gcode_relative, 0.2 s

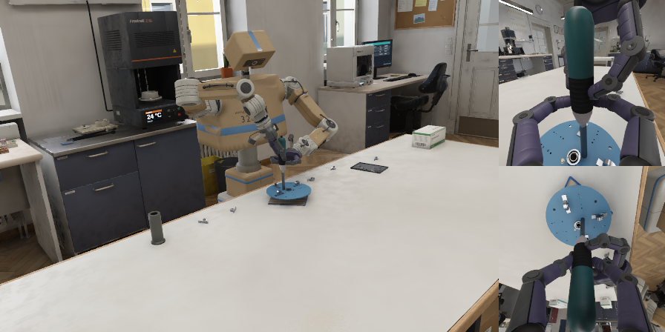R 415 -158 179, 15 41 -90, -94 35 0, 24, tips 0 -20 145, 0 21 146. L 421 -166 152, 42 -91 1, -91 -42 0, 24, tips 0 21 129, 0 -20 130. Base. Camera 1533 -1213 643, -74 59 -31, 64 77 -7

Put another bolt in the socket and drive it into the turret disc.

T1 G91 G1 X-0.1 Y0.2 Z-1.2 A0.0 B0.0 C0.0 S9.1
T2 G91 G1 X-0.1 Y0.3 Z-1.2 A0.0 B0.0 C0.0 S9.5
